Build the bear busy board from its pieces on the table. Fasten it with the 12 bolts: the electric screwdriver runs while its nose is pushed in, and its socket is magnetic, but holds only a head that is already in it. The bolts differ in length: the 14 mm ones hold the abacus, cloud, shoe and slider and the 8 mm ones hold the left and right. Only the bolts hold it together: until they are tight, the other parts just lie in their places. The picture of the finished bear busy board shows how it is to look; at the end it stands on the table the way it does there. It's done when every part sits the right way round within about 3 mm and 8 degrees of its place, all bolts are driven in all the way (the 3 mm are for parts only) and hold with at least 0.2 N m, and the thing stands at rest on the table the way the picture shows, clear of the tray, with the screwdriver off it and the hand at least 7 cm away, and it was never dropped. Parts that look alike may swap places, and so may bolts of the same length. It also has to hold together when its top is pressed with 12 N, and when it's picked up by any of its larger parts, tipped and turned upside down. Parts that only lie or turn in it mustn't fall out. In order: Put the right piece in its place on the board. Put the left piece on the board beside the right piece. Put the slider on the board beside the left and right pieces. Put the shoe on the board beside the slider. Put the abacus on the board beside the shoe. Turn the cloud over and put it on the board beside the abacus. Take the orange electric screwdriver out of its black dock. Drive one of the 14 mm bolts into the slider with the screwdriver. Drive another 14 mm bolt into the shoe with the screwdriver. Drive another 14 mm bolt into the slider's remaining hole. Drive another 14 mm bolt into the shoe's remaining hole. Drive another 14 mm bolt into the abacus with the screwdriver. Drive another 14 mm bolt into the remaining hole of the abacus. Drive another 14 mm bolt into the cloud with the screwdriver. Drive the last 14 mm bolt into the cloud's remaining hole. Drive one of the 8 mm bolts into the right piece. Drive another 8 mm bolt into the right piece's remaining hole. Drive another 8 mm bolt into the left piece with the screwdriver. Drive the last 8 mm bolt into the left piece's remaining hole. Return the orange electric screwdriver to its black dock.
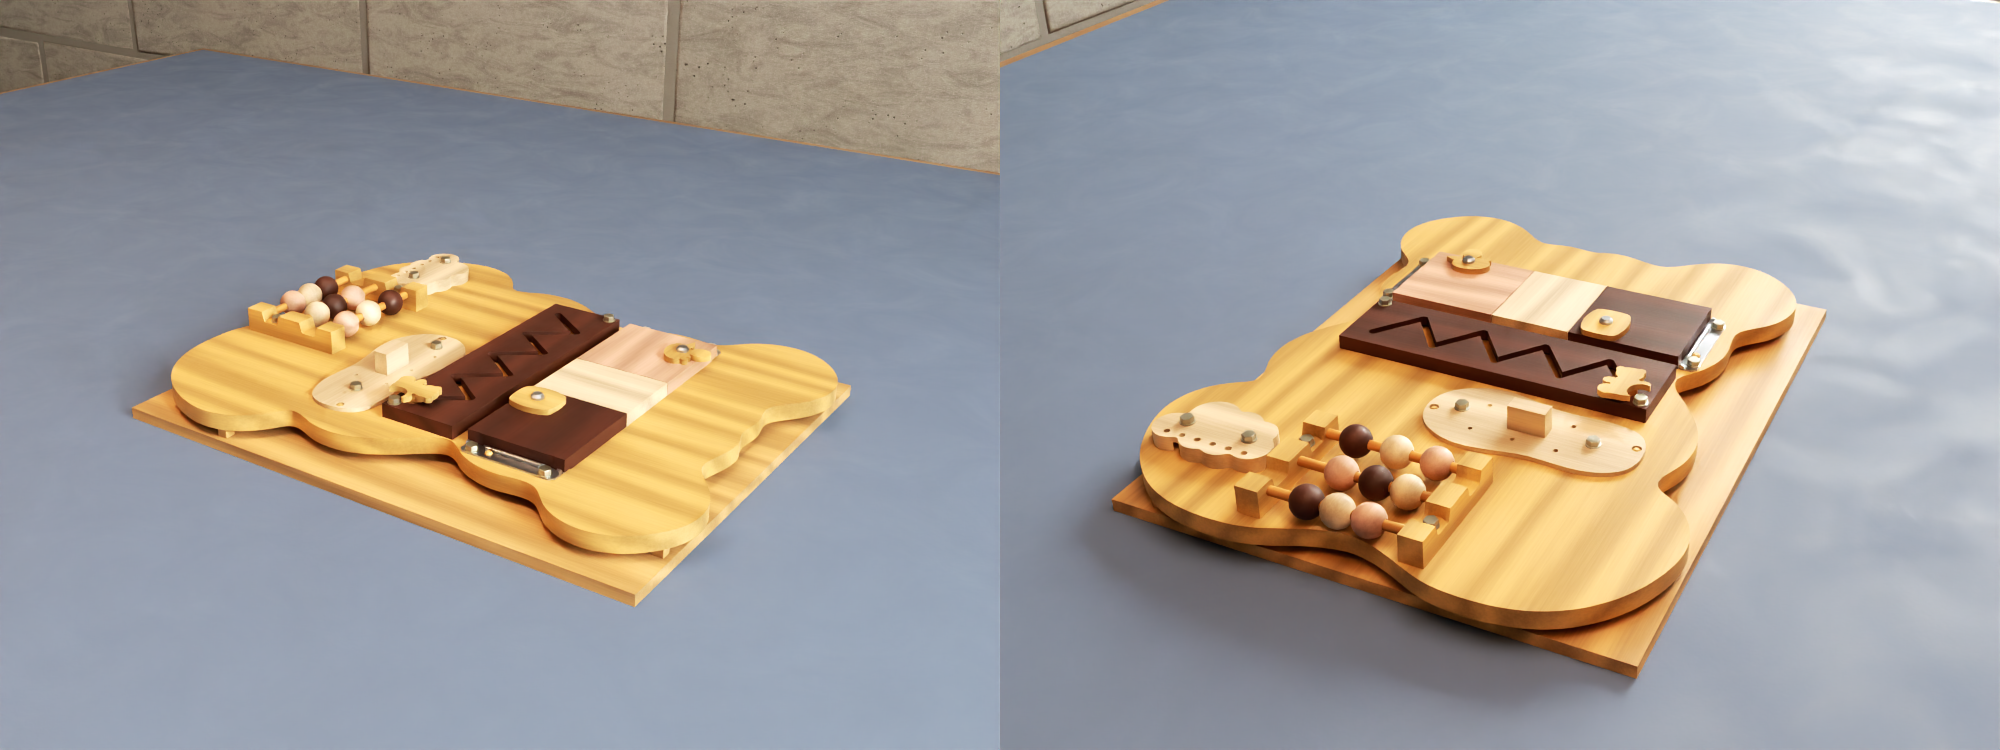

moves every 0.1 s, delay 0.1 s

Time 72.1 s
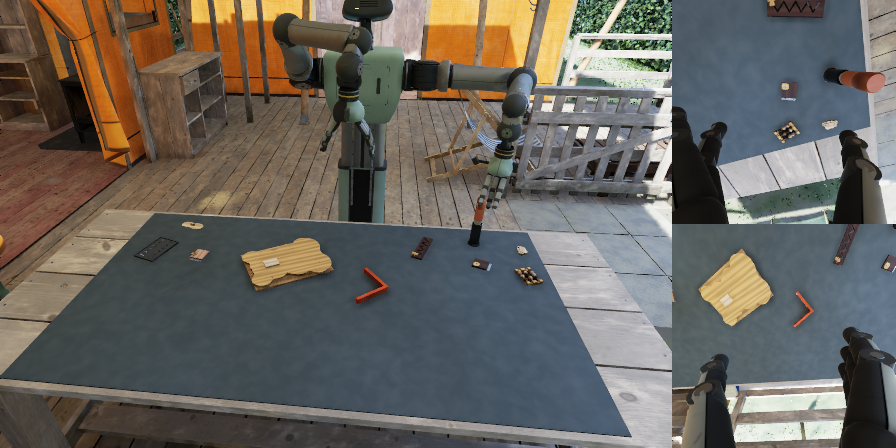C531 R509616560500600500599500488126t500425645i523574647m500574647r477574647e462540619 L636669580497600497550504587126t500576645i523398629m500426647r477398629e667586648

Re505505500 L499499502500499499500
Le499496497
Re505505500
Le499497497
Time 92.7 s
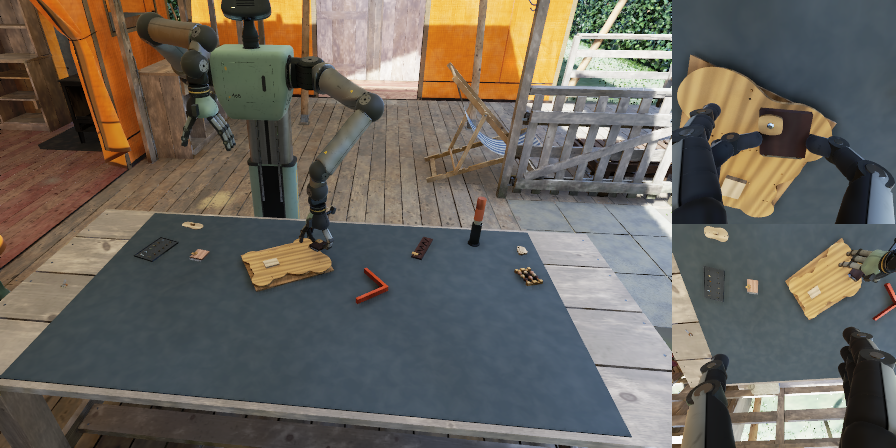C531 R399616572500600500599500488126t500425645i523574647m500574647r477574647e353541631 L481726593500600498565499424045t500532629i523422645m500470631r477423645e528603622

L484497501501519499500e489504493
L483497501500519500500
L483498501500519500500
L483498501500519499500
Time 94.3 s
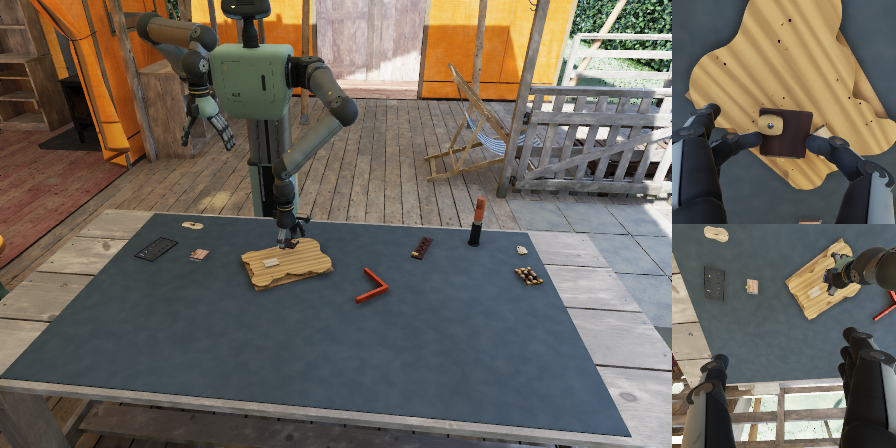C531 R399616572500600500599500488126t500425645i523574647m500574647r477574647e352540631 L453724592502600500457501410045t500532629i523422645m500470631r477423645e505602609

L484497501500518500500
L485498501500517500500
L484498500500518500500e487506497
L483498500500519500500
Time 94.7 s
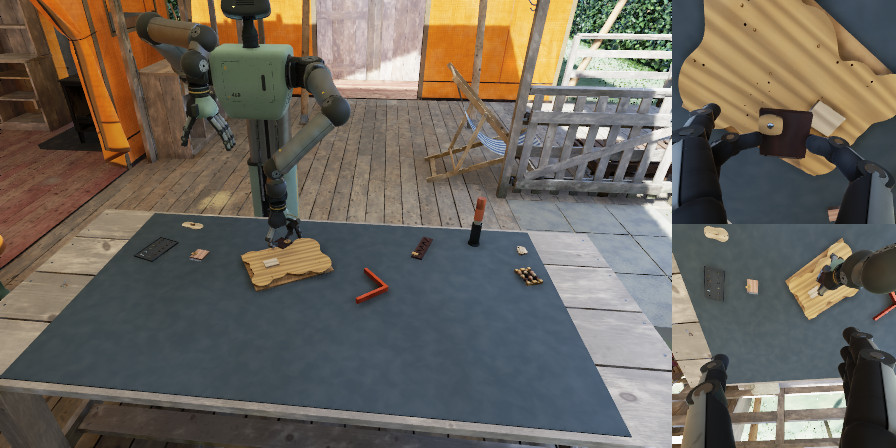C531 R399616572500600500599500488126t500425645i523574647m500574647r477574647e353540631 L446723592502600500434501425045t500532629i523422645m500470631r477423645e499602607

L484499501501518500500
L484499500501517499500
L486502501500516499500
L488505502500514500500
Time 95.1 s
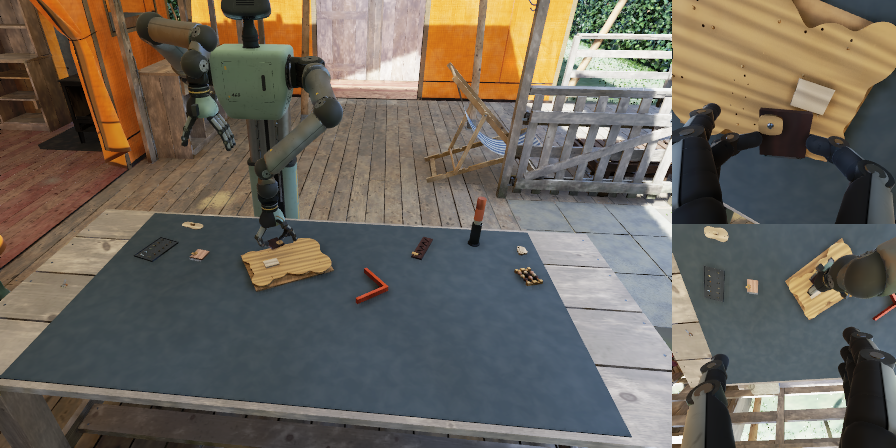C531 R399616572500600500599500488126t500425645i523574647m500574647r477574647e353540631 L439724592503600501416503446045t500532629i523422645m500470631r477423645e491602606

L490506502500511500500
L491507501500508500500
L494508500500506500500e493511501
L496509500500504500500
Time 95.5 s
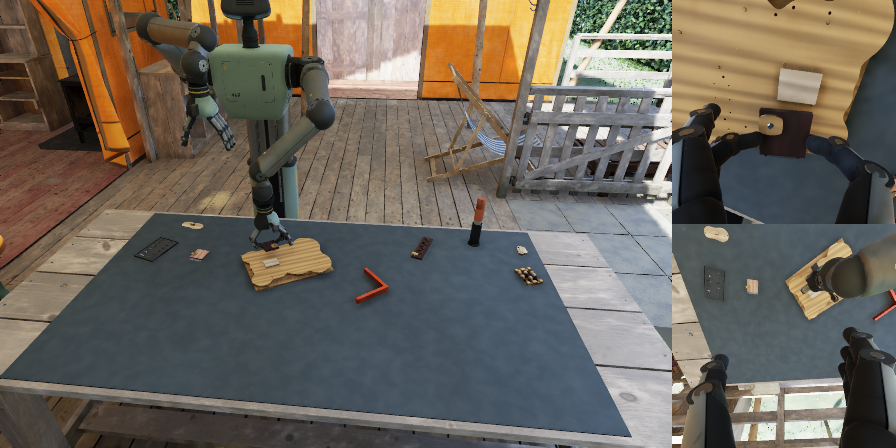C531 R399616572500600500599500488126t500425645i523574647m500574647r477574647e353540631 L435727592503600501409503458045t500532629i523422645m500470631r477423645e487605605

L498509501500502500500e499513503
L499507501
L501505501
L500503500
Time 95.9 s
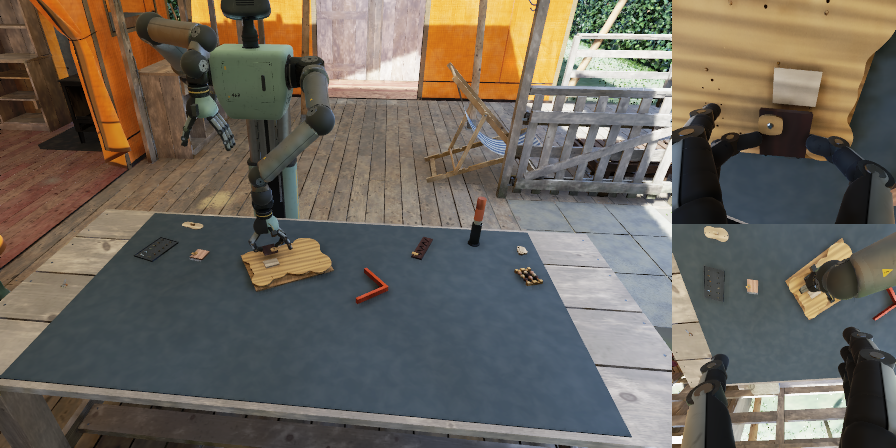C531 R399616572500600500599500488126t500425645i523574647m500574647r477574647e353540631 L435731592503600501409503460045t500532629i523422645m500470631r477423645e486609606

hold
hold
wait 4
L500499501500501500500
hold
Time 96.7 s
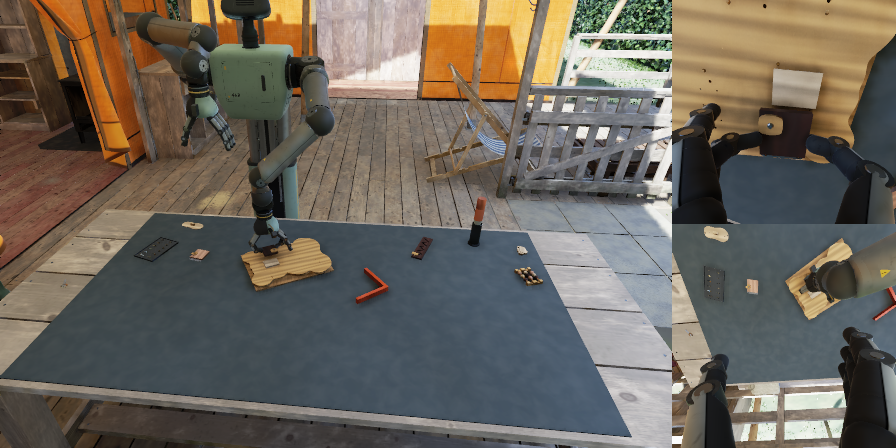C531 R399616572500600500599500488126t500425645i523574647m500574647r477574647e353540631 L435731592503600501409503460045t500532629i523422645m500470631r477423645e486609606

hold
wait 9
L499500501t500492497m500512496
L497502501t500493497m500510496
L496505501501500499500t500494498m500509497
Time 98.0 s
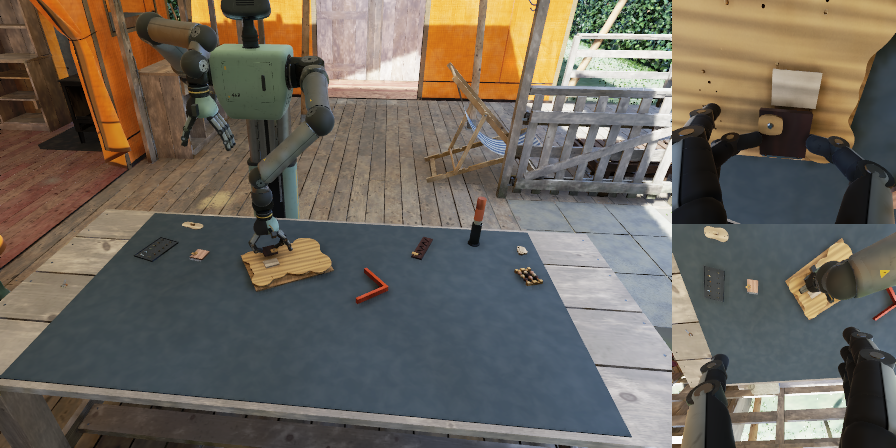C531 R399616572500600500599500488126t500425645i523574647m500574647r477574647e353540631 L435732592503600501408503460045t500532629i523422645m500470631r477423645e486610606

L496506501t500495498m500508497
L497506502500500499500m500507498
L497505502500500498500t500496498m500506498
L497504502i500499500r500499500
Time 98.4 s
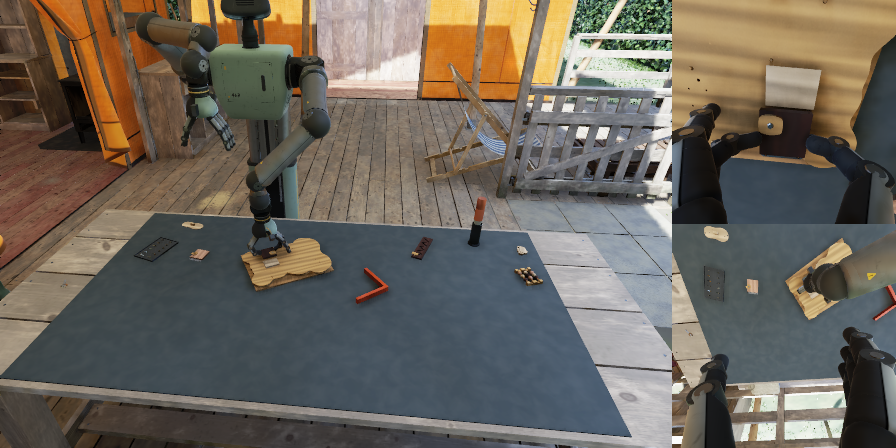C531 R399616572500600500599500488126t500425645i523574647m500574647r477574647e353540631 L433735592505600502408505460045t500532629i523422645m500469631r477423645e482612607

L498502501i500498500r500498499
L499501501i500497499r500497499
L500500501500501500500t500497499r500497499
L500499501i500498499m500505498r500497499
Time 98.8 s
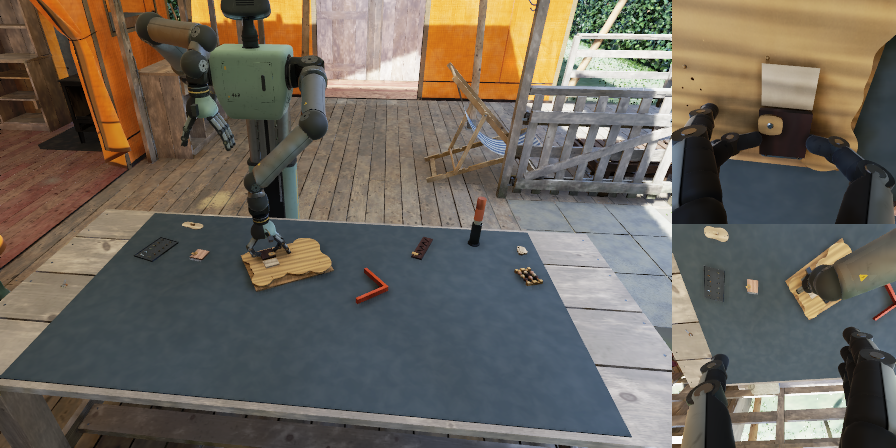C531 R399616572500600500599500488126t500425645i523574647m500574647r477574647e353540631 L433736592505600502408506461045t500532629i523420644m500469631r477420644e481613607

L500498501500500500500i500498499r500498499
Li500498499r500498499
Li500498499
Li500498499
Lr500499499
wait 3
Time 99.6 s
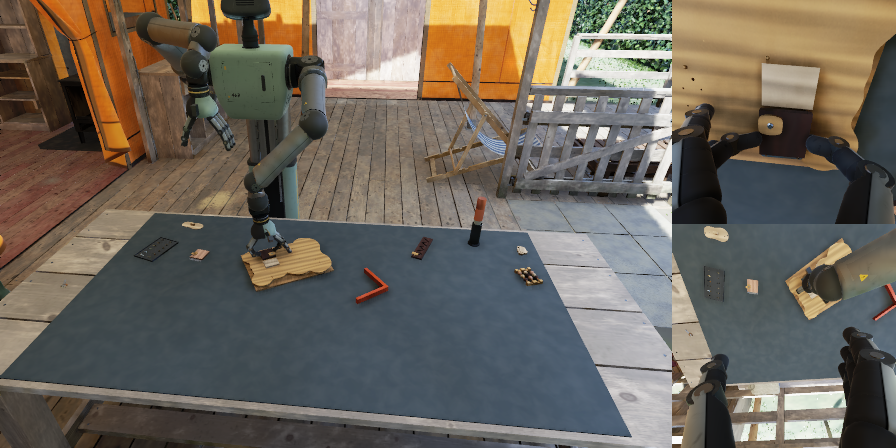C531 R399616572500600500599500488126t500425645i523574647m500574647r477574647e353540631 L433736592505600502408506461045t500532629i523417643m500469631r477416642e481613607

Lr500499500
Li500499499
L500500501r500499500
L499500500500499499500i500498499r500499499
L499501500i500497499m500504498r500498499
L499501501500500499500t500498499i500497498
L500501501m500504499r500497499
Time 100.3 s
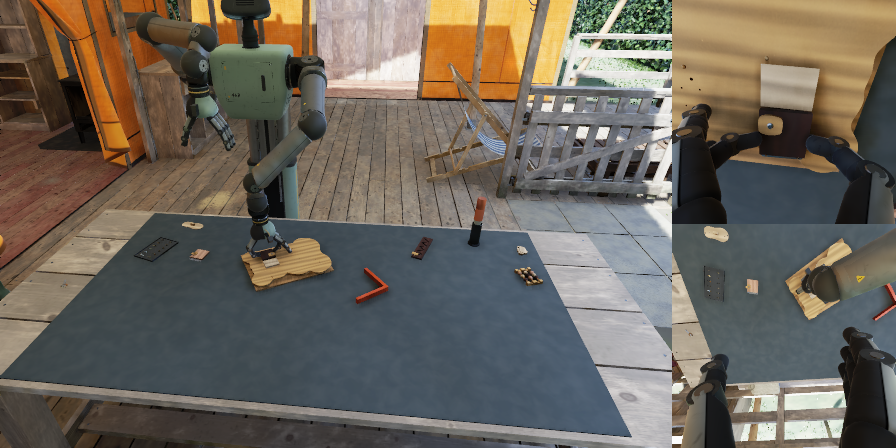C531 R399616572500600500599500488126t500425645i523574647m500574647r477574647e353540631 L432736592506600503409507460045t500532629i523414641m500469631r477414641e479613607

L500501501i500498499r500498499
L500501501i500498499r500498499
L500502501i500498499r500499499
hold
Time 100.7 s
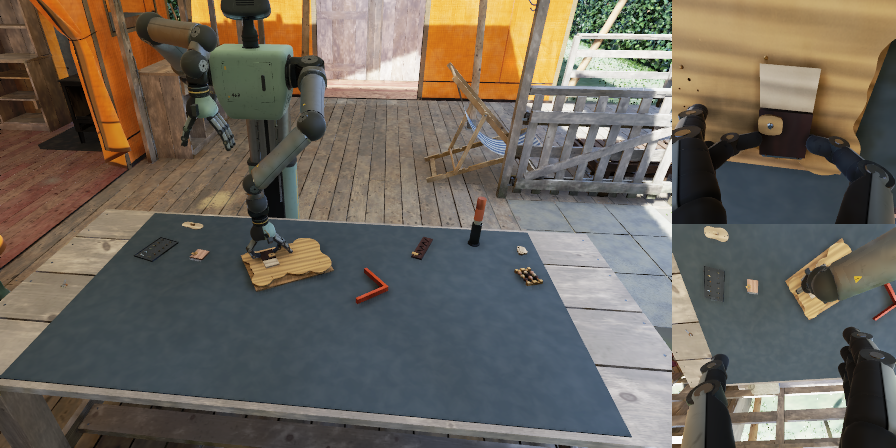C531 R399616572500600500599500488126t500425645i523574647m500574647r477574647e353540631 L433737592507600503408507460045t500532629i523412640m500469631r477412640e479614607

L500500501r500499499
hold
Li500499499
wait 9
Lt500499500m500503499
L500497501m500501500
L500495501t500501500m500499500
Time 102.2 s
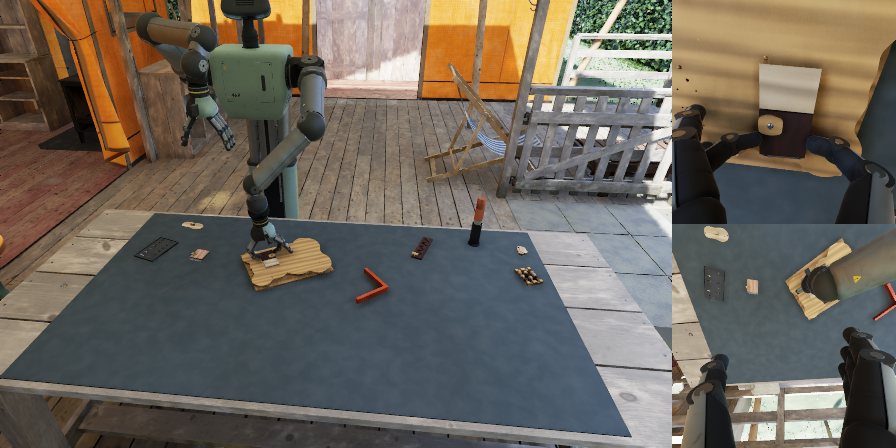C531 R399616572500600500599500488126t500425645i523574647m500574647r477574647e353540631 L433738592507600503408507460045t500533629i523410639m500469631r477411639e479614607

hold
L500498501t500502500m500498500
Lt500504502i500495497m500496503r500495497
Lt500504504i500492494m500495505r500491494
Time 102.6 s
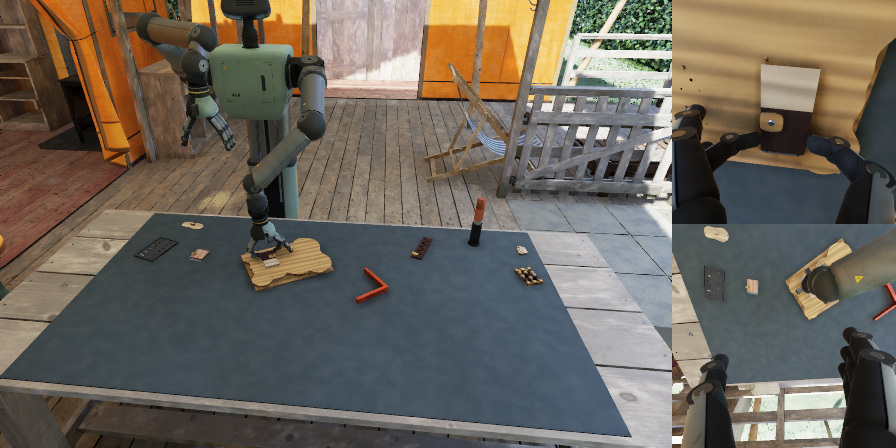C531 R399616572500600500599500488126t500425645i523574647m500574647r477574647e353540631 L433737592507600503409507460047t500533629i523410639m500468631r477411639e479613607

Li500491493m500497504r500490492
Lt500501502i500492494r500492493
Lr500495495
Lr500496497
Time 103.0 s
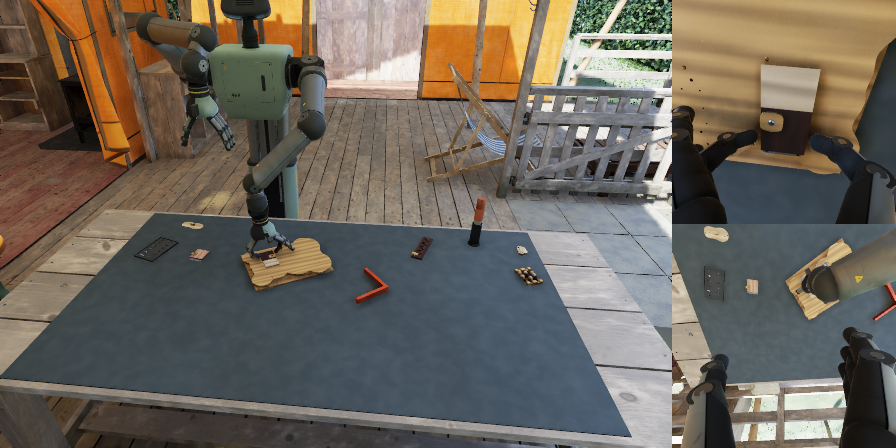C531 R399616572500600500599500488126t500425645i523574647m500574647r477574647e353540631 L433737592507600503408507460055t500537633i523400631m500464635r477401632e479613607

Lt500500501i500498499
hold
L500497501
L500494501
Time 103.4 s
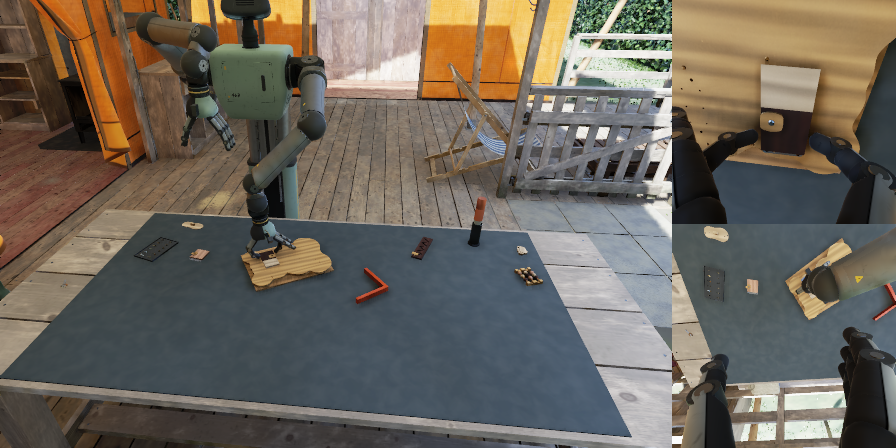C531 R399616572500600500599500488126t500425645i523574647m500574647r477574647e353540631 L433736592507600503408507460055t500537634i523398630m500464635r477397629e479613607

L500491501i500498498
L500486501i500498498
L500478501
L501473501
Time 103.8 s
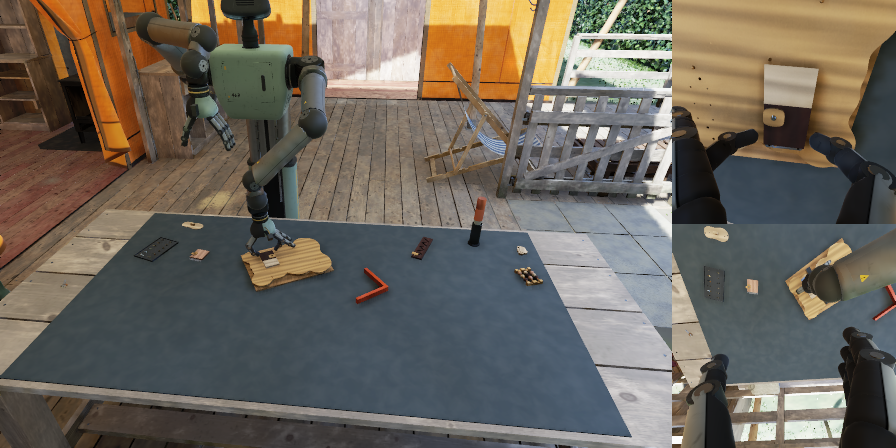C531 R399616572500600500599500488126t500425645i523574647m500574647r477574647e353540631 L433732592507600502408507460055t500537634i523399631m500464635r477398629e482609606

L501474500
L500477499
L499483500
L499489501
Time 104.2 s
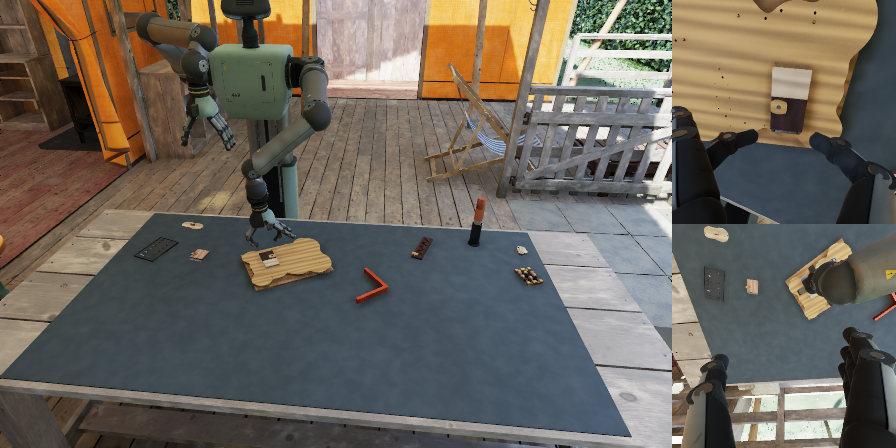C531 R399616572500600500599500488126t500425645i523574647m500574647r477574647e353540631 L433721591506600502408507460055t500537634i523399631m500464635r477398629e485603605

L500494500
hold
hold
hold
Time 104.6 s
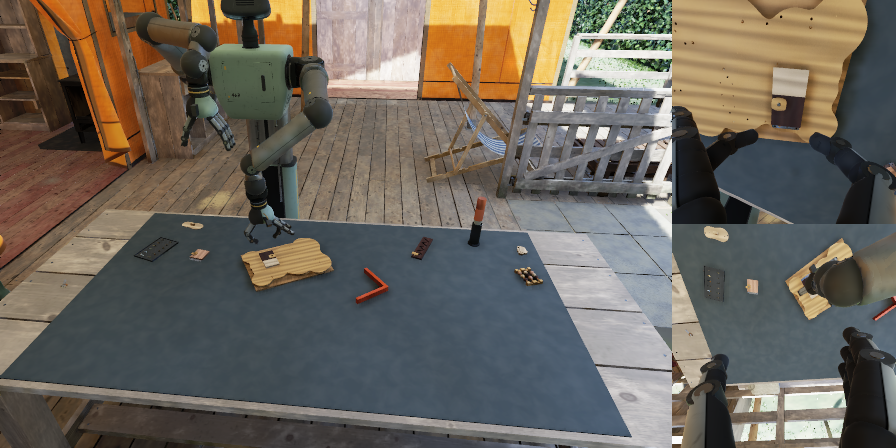C531 R399616572500600500599500488126t500425645i523574647m500574647r477574647e353540631 L433719591507600503408507460055t500537634i523399631m500464636r477398629e485602605

hold
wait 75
B500497500
B500488500
B500475500
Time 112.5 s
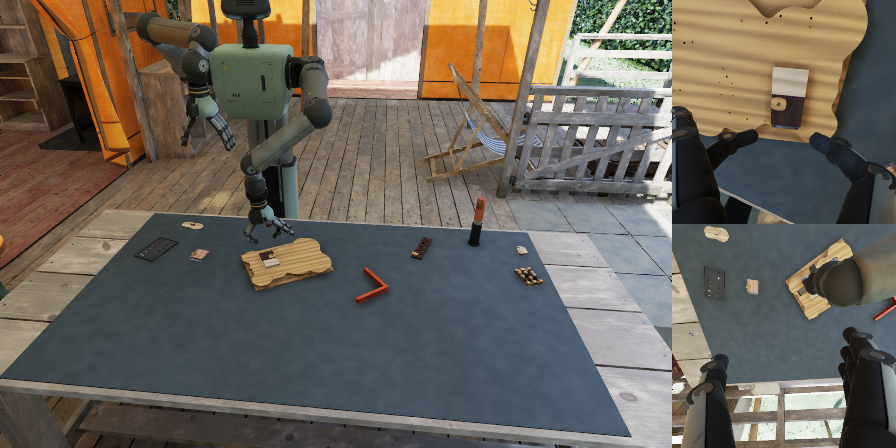C531 R398616572499600500599501488126t500425645i523574647m500574647r477574647e350540631 L432719591506600503408507460055t500537634i523399631m500464635r477398629e483602605

B500462501
B500452501
B500444501
B500440501
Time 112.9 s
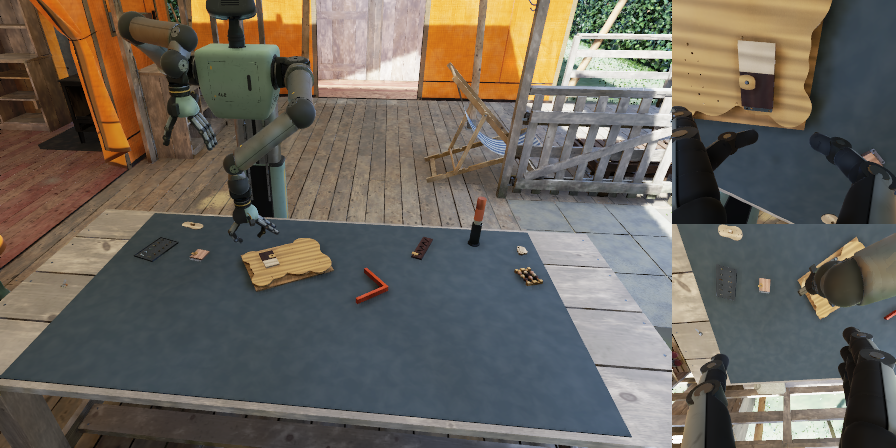C531 R377616575500600500599500488126t500425645i523574647m500574647r477574647e330540633 L411719594507600503409507460055t500537634i523399631m500464636r477398629e463602607

B500439501
B500444501
B500450501
B500459501
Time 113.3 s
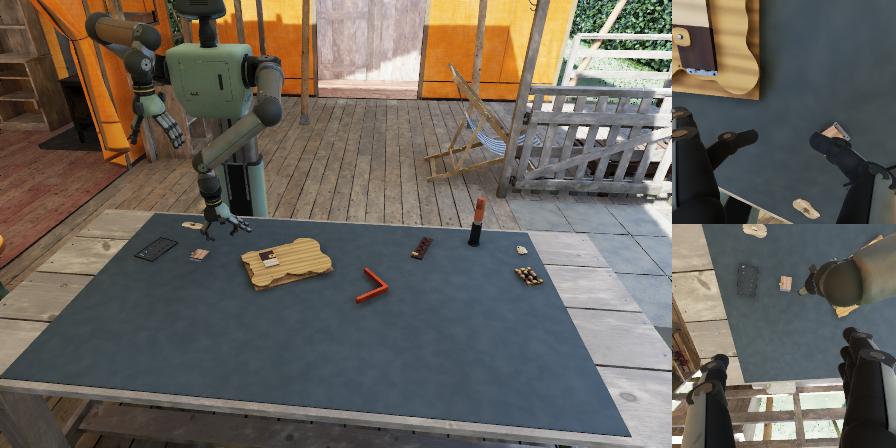C531 R352616578500600500599500489126t500425645i523574647m500574647r477574647e306540636 L386719597507600503409508460055t500537634i523399631m500464636r477398629e439602610

L502500501 B500470500
B500483500
hold
hold
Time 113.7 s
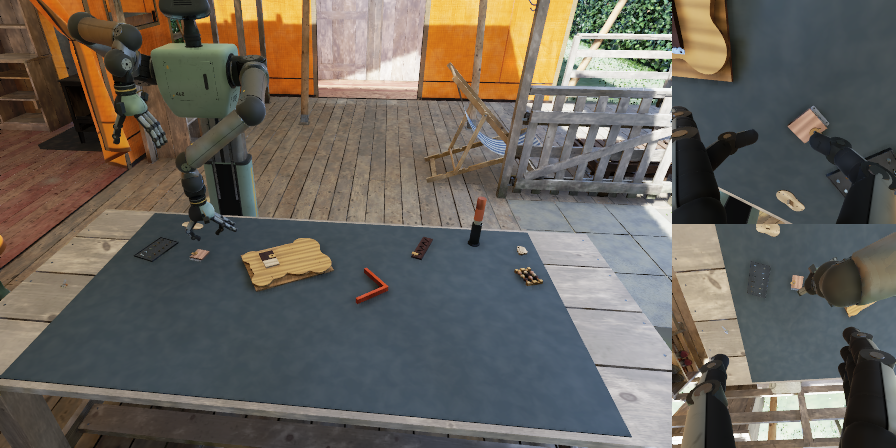C531 R343616579500600500599500489126t500425645i523574647m500574647r477574647e298540637 L377719598507600503409508460055t500537634i523399631m500464636r477398629e430602611

hold
hold
hold
hold
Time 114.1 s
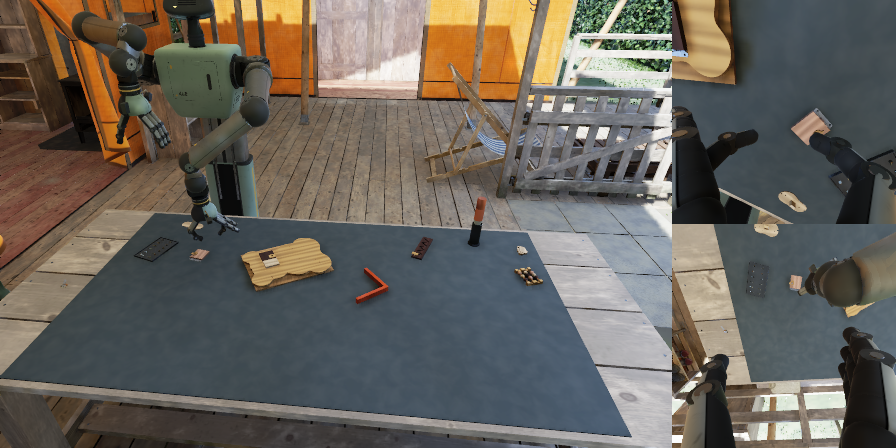C531 R345616578500600500599500489126t500425645i523574647m500574647r477574647e298540637 L379719598507600503409507460055t500537634i523399631m500464636r477398629e430602611

hold
hold
hold
hold
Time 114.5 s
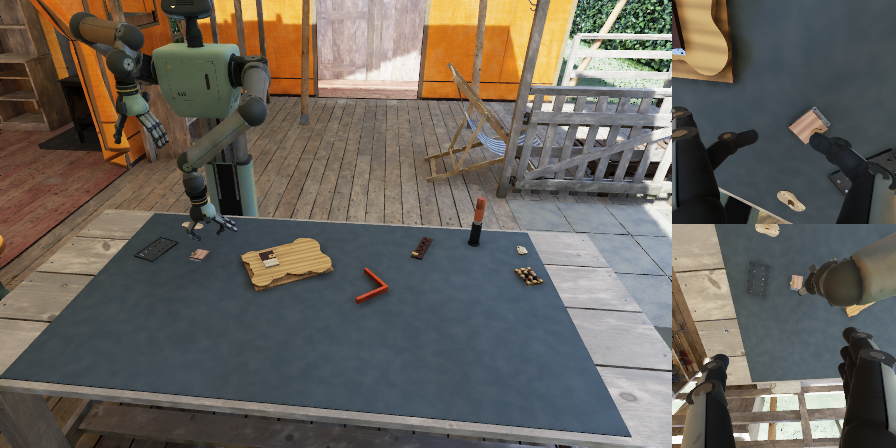C531 R344616579500600500599500489126t500425645i523574647m500574647r477574647e298540637 L378719598507600503409507460055t500537634i523399631m500464636r477398629e430602611

hold
hold
hold
L499499501500499500500
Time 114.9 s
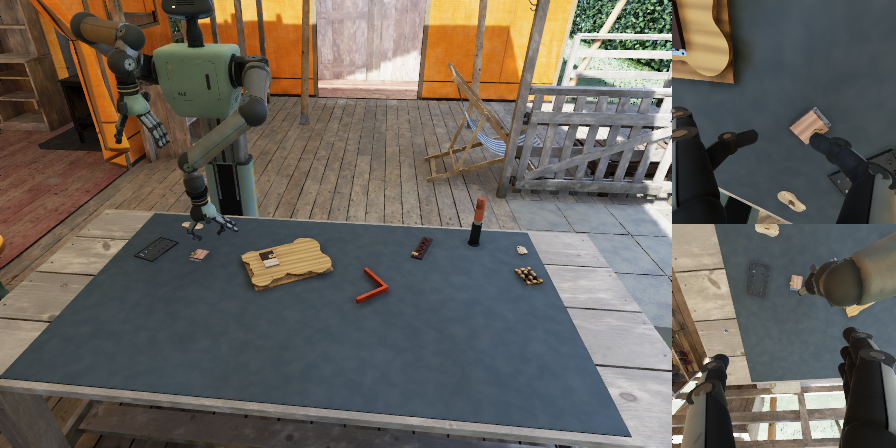C531 R344616579500600500599500489126t500425645i523574647m500574647r477574647e298540637 L378719598507600503409507460055t500537634i523399631m500464636r477398629e430602611

L499499501500495500500
L498499502499490500500t500502502m500498503
L497500503498482500500
L495500503498474501500
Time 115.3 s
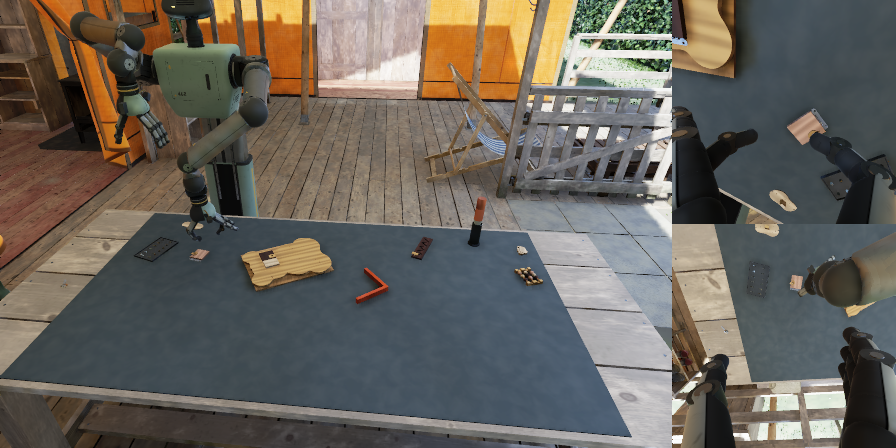C531 R344616579500600500599500489126t500425645i523574647m500574647r477574647e298540637 L377719598506600502416506445058t500538635i523399631m500463638r477398629e431604612

L494501504498464501500
L492501505498457501500
L491501506498453501500
L490500505498452501500
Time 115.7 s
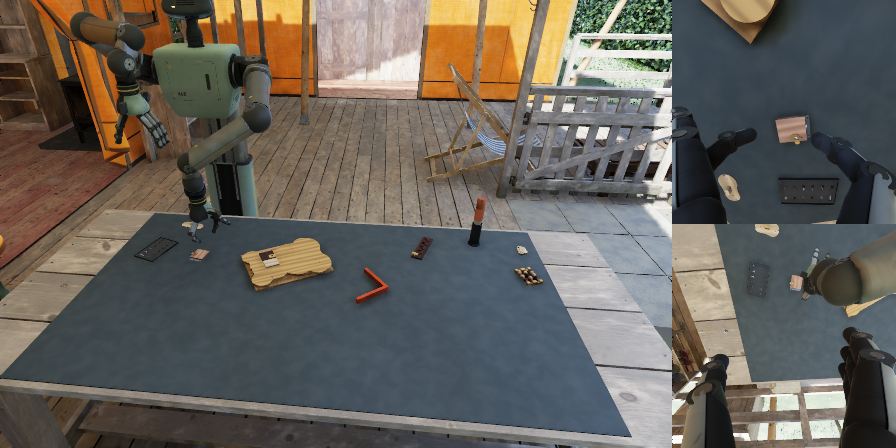C531 R344616579500600500599500489126t500425645i523574647m500574647r477574647e298540637 L374720600503600502464503407059t500539636i523399631m500462638r477398629e433610613

L491500505498453500500
L491501504499454500500e499512504
L491501505499454501500
L491500505499452501500
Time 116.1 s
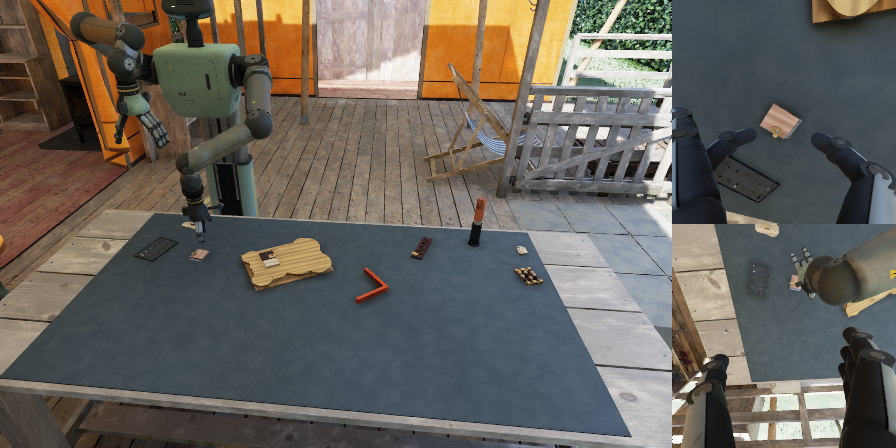C531 R344616579500600500599500489126t500425645i523574647m500574647r477574647e298540637 L370721601501600502535502406059t500539636i523399631m500462638r477398629e433616615

L491500505500452501500
L491501504500456502500
L493501504500464501500
L495501503500471501500
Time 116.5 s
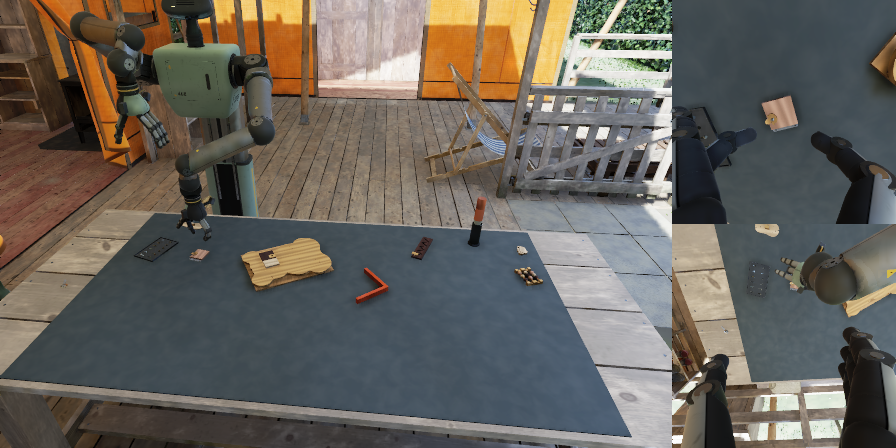C531 R344616579500600500599500489126t500425645i523574647m500574647r477574647e298540637 L367721603498600502585503448059t500539636i523399631m500462638r477398629e434623618

L496500502500480501500
L498500502501488500500
L499499501500495500500
hold
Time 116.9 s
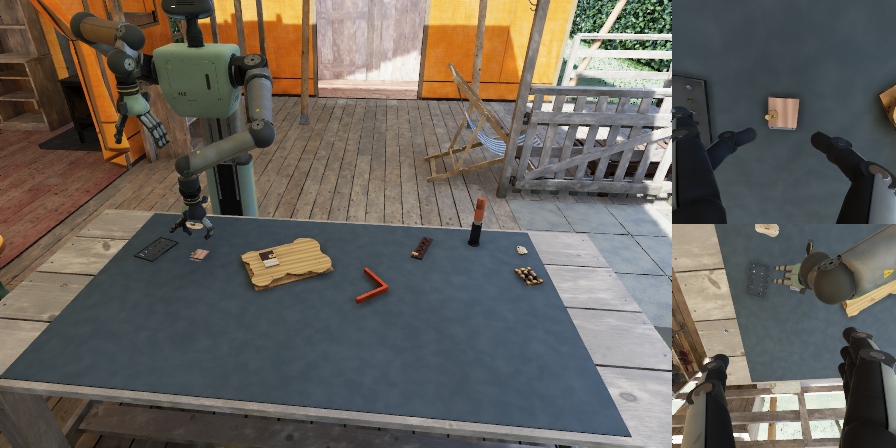C531 R344616579500600500599500489126t500425645i523574647m500574647r477574647e298540637 L366722603497600501594503467059t500539636i523399631m500462638r477398629e434625619

hold
hold
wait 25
L499504502
L499509502e496502500
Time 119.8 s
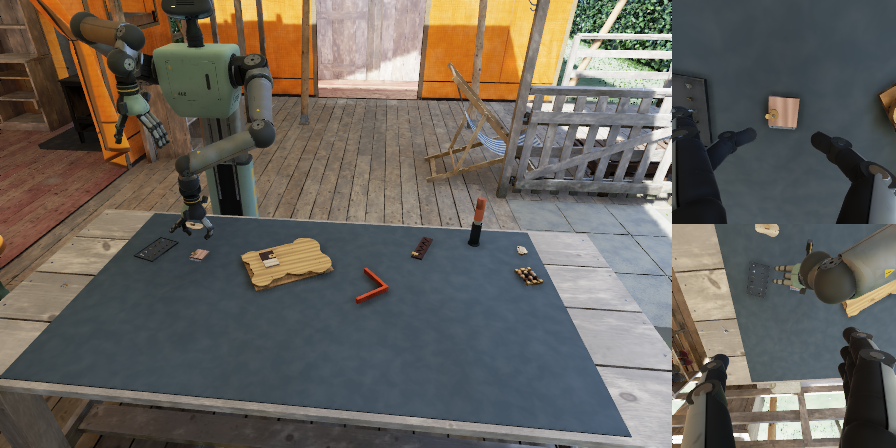C531 R344616579500600500599500489126t500425645i523574647m500574647r477574647e298540637 L365722603497600501594503467059t500539636i523399631m500462638r477398629e434625619

L499515502501499500500
L498520501
L498524501
L497525501
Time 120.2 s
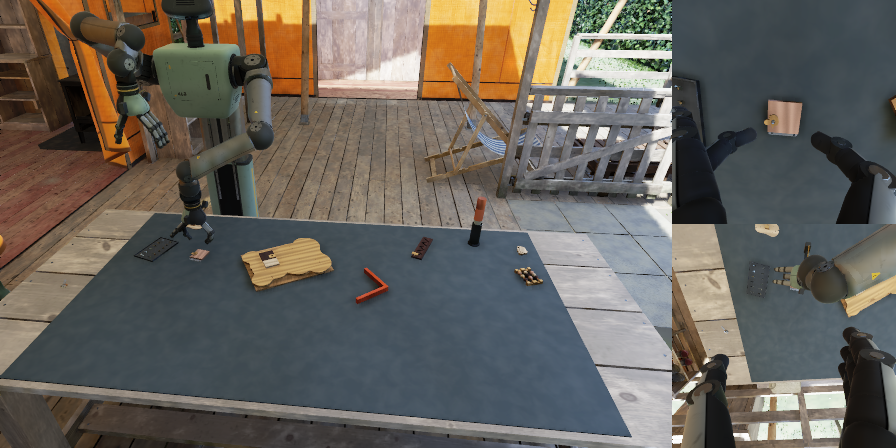C531 R344616579500600500599500489126t500425645i523574647m500574647r477574647e298540637 L365730603497600502595504468059t500539636i523399631m500462638r477398629e431629620

L498519501
L499513502500500500500
L499508502
L500505503
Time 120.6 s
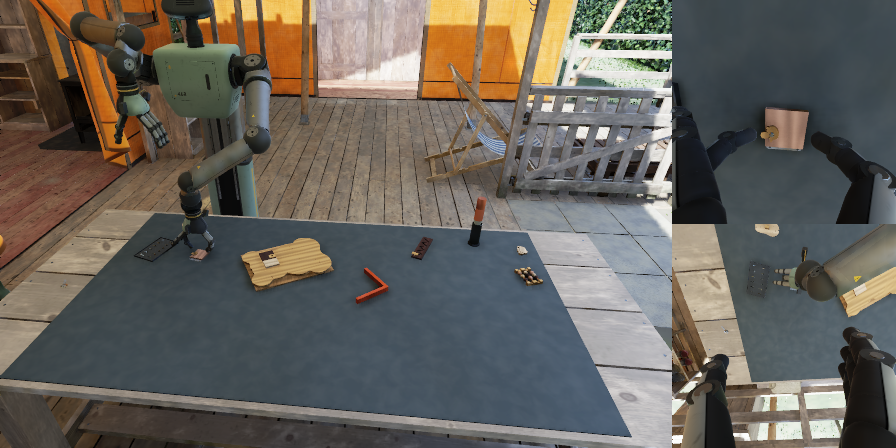C531 R344616579500600500599500489126t500425645i523574647m500574647r477574647e298540637 L364738603497600503594504467059t500539636i523399631m500462638r477398629e428632622

L500502501
hold
hold
hold
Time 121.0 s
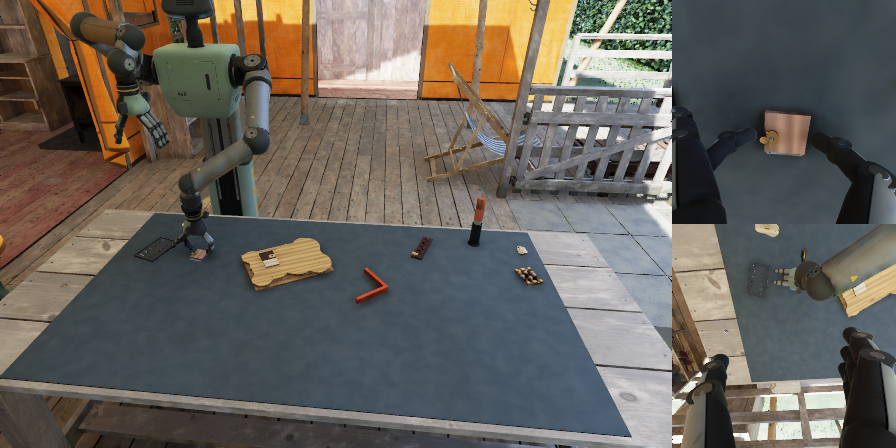C531 R344616579500600500599500489126t500425645i523574647m500574647r477574647e298540637 L364739603497600502594504467059t500539636i523399631m500462638r477398629e428632622

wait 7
L500500501
L501501501
L501502501
L501503501
L501503501
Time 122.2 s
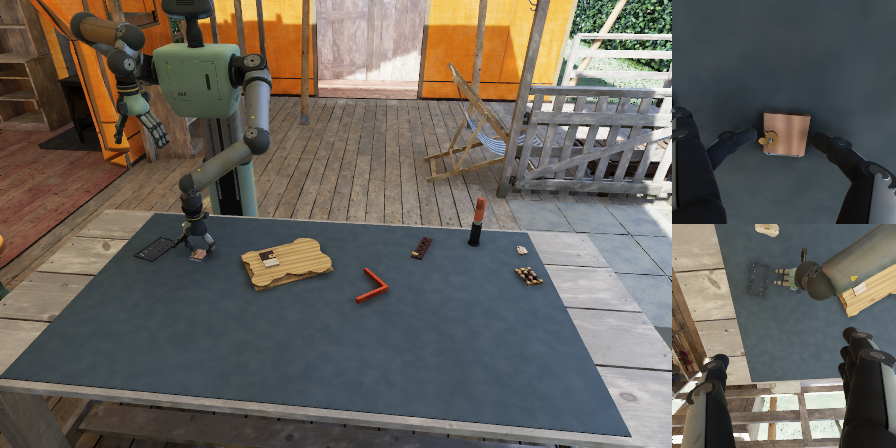C531 R344616579500600500599500489126t500425645i523574647m500574647r477574647e298540637 L364740603497600502595504468059t500539636i523399631m500462638r477398629e428633622

L501503501
L500503500500499500500
L500503500
L500502501
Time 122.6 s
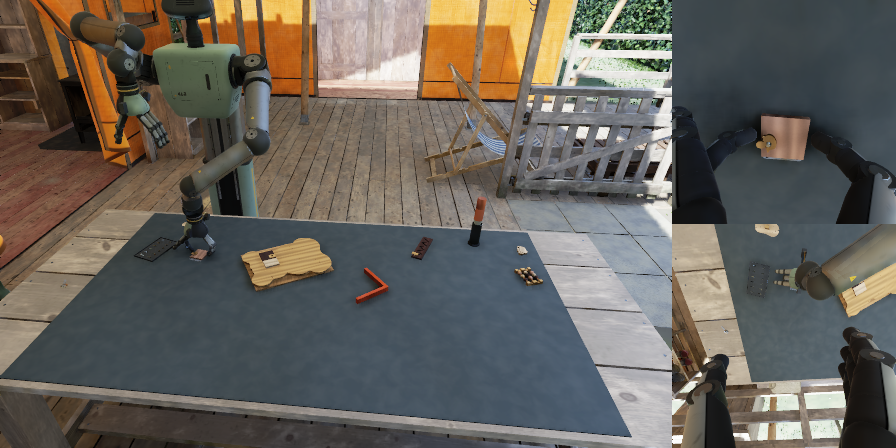C531 R344616579500600500599500489126t500425645i523574647m500574647r477574647e298540637 L365741603497600503595504468059t500539636i523399631m500462638r477398629e428633623

L500499501
hold
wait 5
Lt500499499i500498498m500500499
L499500502t500497497m500501499
